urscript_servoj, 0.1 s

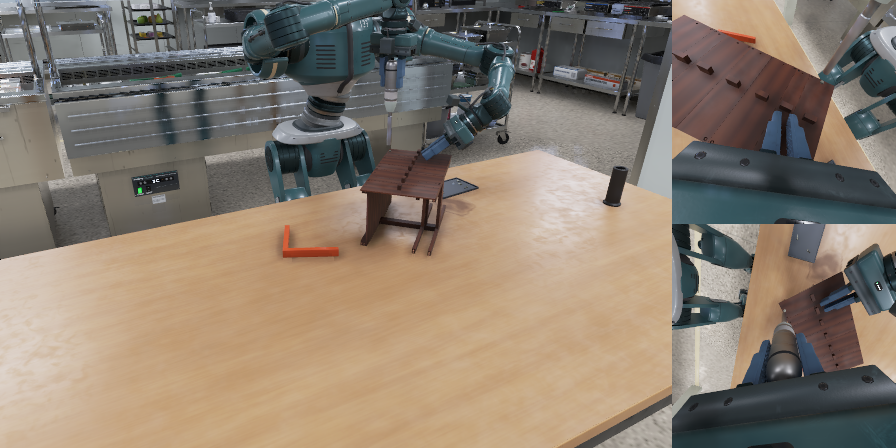R joints 103 11 -78 106 -73 100 -24, 327 29 345, 0 1 -100, 85 53 0, 34. L joints 77 42 -92 87 -48 71 -89, 425 88 171, -38 -67 -64, -87 50 0, 9. Torso joints 405. Base. Camera 1476 -726 621, -79 41 -45, 46 89 0
servoj([1.8005, 0.1847, -1.3606, 1.8413, -1.2795, 1.7382, -0.4183]) # right
rq_move(176) # right
servoj([1.3391, 0.7396, -1.6004, 1.5186, -0.8291, 1.2380, -1.5476]) # left
rq_move(234) # left
set_torso([0.405])
set_base([0.000, 0.000, 0.0000])

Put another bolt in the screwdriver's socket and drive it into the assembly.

servoj([1.8081, 0.1803, -1.3544, 1.8230, -1.2727, 1.7474, -0.4285]) # right
rq_move(255) # right
servoj([1.3383, 0.7396, -1.6048, 1.5214, -0.8363, 1.2350, -1.5431]) # left
rq_move(233) # left
set_base([0.000, 0.000, 0.0002])
